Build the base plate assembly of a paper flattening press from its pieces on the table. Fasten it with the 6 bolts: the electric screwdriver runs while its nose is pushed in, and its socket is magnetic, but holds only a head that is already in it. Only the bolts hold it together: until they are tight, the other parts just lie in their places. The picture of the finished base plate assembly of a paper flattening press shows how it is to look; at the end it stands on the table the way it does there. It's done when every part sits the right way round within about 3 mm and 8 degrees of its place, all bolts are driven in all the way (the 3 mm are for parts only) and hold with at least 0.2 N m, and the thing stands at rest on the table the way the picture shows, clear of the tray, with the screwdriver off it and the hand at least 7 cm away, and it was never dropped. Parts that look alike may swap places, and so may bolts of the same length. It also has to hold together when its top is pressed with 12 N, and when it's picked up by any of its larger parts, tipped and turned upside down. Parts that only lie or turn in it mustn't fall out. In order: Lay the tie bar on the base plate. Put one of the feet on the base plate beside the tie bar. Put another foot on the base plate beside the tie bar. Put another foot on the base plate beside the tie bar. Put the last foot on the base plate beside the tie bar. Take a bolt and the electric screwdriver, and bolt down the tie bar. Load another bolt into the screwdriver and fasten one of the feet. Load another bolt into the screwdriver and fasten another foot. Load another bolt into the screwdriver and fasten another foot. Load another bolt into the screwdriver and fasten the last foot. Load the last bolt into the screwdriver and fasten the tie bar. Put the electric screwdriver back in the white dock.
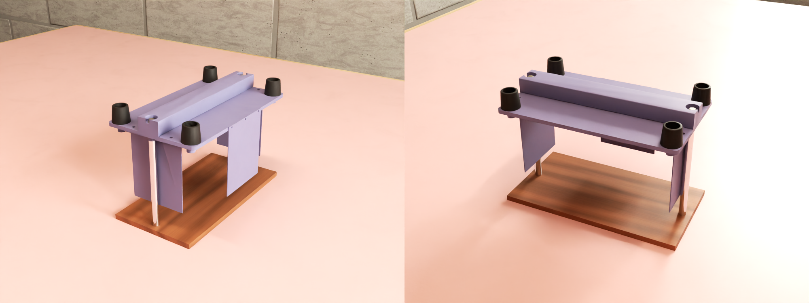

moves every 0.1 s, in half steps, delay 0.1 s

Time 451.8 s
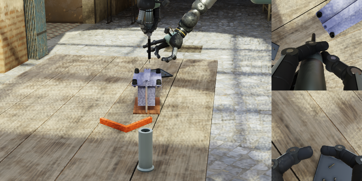C517 R524623765444579474433475570011t500485629i523602629m500514631r477602629e618513792 L507575691500600507423505436024t500514644i523509639m500473645r477499646e514478616

R499528589524500457500 L490500485486552503500
R501530593522500455500e415518489 L494508489490536502500
R501528591522500455500 L495510493496520502500
R499526584523500461500 L501508493
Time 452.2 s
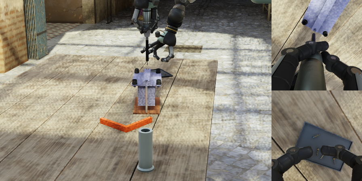C517 R525629786472595488427487567011t500485629i523602629m500514631r477602629e603516790 L505576688499600498406498466024t500514644i523509639m500473645r477499646e517476621

R501530569520500464500
R502530554516500471500 L504498496500500500500
R500528530512498481500
R502528513507498490500
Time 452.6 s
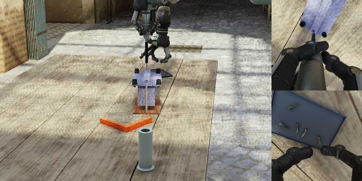C517 R525636801495600500425496566011t500485629i523602629m500514631r477602629e586521784 L504577688499600498405498468024t500514644i523509639m500473645r477499646e516476621

R501522501
R503514497
hold
R503500497
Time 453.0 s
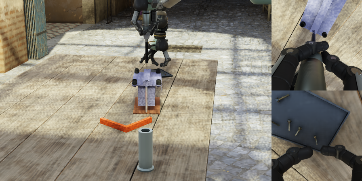C517 R525640802498600502424497565011t500485629i523602629m500514631r477602629e584523782 L505577688499600498405498468024t500514644i523509639m500473645r477499646e517476621

hold
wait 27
Rt500501500m500499500
R501500499500498500500i500499501m500497499r500499500
R503502500500494500500t500504498i500498502m500494497r500496503
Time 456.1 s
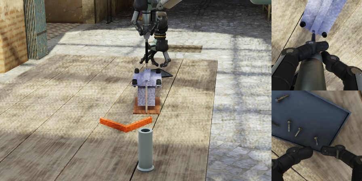C517 R525641802498600502424497565011t500485629i523602629m500513631r477602629e583524781 L505577688499600498405498468024t500514644i523509639m500473645r477499646e516476621

R501506499501492499500t500501500i500501500m500500501r500501499
R501508499500492500500m500502501
R501508496500492500500t500499501
R501508499
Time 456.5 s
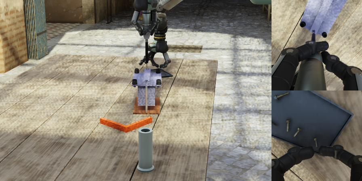C517 R525643802498600502421498561008t500487628i523603629m500512630r477602629e582525780 L504577688499600498405498468024t500514644i523509639m500473645r477499646e516476621

R500506497501498501500
R503506497
R503504497
hold
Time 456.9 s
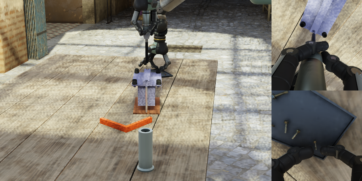C517 R525645802498600502420497559009t500486629i523603629m500513631r477603629e582526780 L505577688499600498405498468024t500514644i523509639m500473645r477499646e516476621

R501500499
hold
R503500497
R503500497
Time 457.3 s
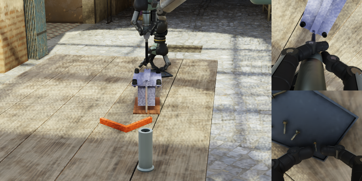C517 R525645802498600502420497559009t500486629i523603629m500513631r477603629e581526779 L504577688499600498405498468024t500514644i523509639m500473645r477499646e517476621

R503500497
R503500497
hold
R503496497
